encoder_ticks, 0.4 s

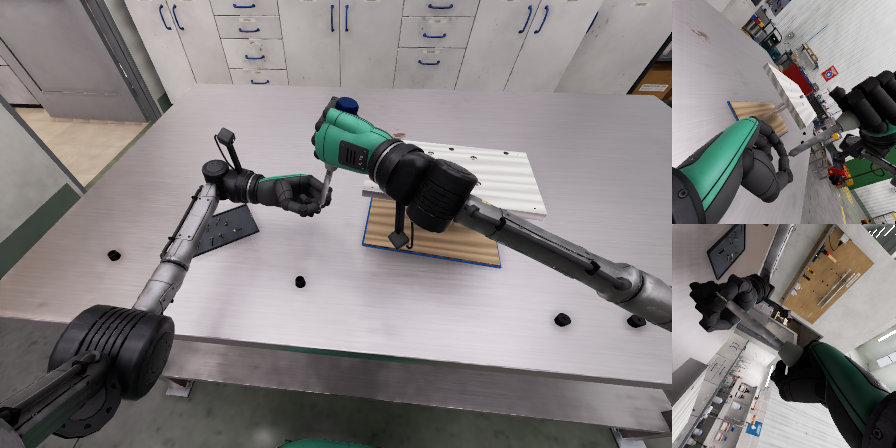R joints 61 35 -65 116 -3 -29 -22, 579 54 252, 99 12 -7, -12 99 8, 0, tips 35 64 103, 20 38 68, 5 36 68, -9 33 63, -22 31 61. L joints 44 13 -8 59 99 -97 7, 514 80 117, -69 -72 -3, -72 68 14, 0, tips 18 -40 106, 19 -53 107, 7 -45 63, -10 -43 56, -22 -41 51. Torso joints 205. Base. Head 6 39. Camera 159 9 490, 65 9 -75, 11 -99 -2
2745,2451,1311,3365,2016,1715,1797,0,35,64,103,20,38,68,5,36,68,-9,33,63,-22,31,61,2546,2199,1960,2723,3177,941,2125,0,18,-40,106,19,-53,107,7,-45,63,-10,-43,56,-22,-41,51,205,0,0,2048,2119,2490

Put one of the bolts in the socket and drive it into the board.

2709,2401,1334,3389,1959,1552,1816,0,34,65,102,20,45,58,5,44,60,-10,44,54,-22,40,49,2545,2199,1960,2724,3178,941,2125,0,18,-44,105,20,-49,104,7,-46,63,-10,-43,56,-22,-41,51,205,0,0,2048,2120,2490
